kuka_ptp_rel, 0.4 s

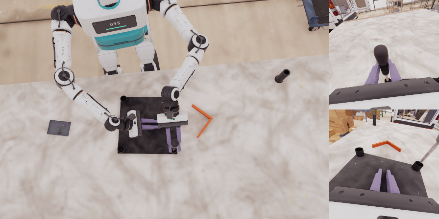R joints 87 11 -107 51 -25 45 -77, 614 102 29, 8 82 -56, 100 -9 0, 18. L joints 89 26 -75 70 -131 59 -138, 775 148 194, 82 -10 -57, -12 -99 0, 29. Torso joints 211. Base. Camera 903 79 1375, -26 5 -96, 22 98 -1

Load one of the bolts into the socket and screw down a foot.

L: PTP_REL {A1 -2.03, A2 0.49, A3 -0.87, A4 0.95, A5 -1.90, A6 -1.63, A7 1.76}
L: GRIP(0.0)
